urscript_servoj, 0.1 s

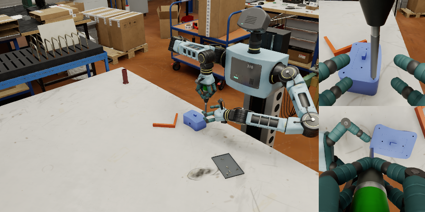R joints 113 32 -91 114 -69 91 -18, 371 -56 204, 1 1 -100, 17 -99 -1, 0, tips 20 -6 126, 19 6 127, -19 13 130, -19 -16 130. L joints 47 52 -71 123 -71 26 -142, 372 -42 105, 5 -95 -29, -100 -5 0, 54, tips 19 35 118, 19 -35 118, -19 -35 118, -19 35 118. Torso joints 580. Base. Camera 1353 833 929, -52 -69 -51, -78 63 -6
servoj([1.9747, 0.5552, -1.5953, 1.9893, -1.1959, 1.5886, -0.3073]) # right
rq_move(255) # right
set_thumb([0.020, -0.006, 0.126]) # right
set_index([0.019, 0.006, 0.127]) # right
set_middle([-0.019, 0.013, 0.130]) # right
set_ring([-0.019, -0.016, 0.130]) # right
servoj([0.8165, 0.9155, -1.2382, 2.1485, -1.2367, 0.4615, -2.4839]) # left
rq_move(132) # left
set_thumb([0.019, 0.035, 0.118]) # left
set_index([0.019, -0.035, 0.118]) # left
set_middle([-0.019, -0.035, 0.118]) # left
set_ring([-0.019, 0.035, 0.118]) # left
set_torso([0.580])
set_base([0.000, 0.000, 0.0000])

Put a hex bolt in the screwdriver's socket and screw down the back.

servoj([1.9713, 0.5667, -1.5969, 1.9881, -1.1984, 1.5917, -0.3200]) # right
set_thumb([0.018, 0.010, 0.117]) # right
set_index([0.019, -0.022, 0.107]) # right
set_middle([-0.019, -0.023, 0.104]) # right
set_ring([-0.019, 0.022, 0.104]) # right
rq_move(131) # left
set_index([0.019, -0.036, 0.118]) # left
set_ring([-0.019, 0.036, 0.118]) # left
set_base([0.000, 0.000, -0.0001])
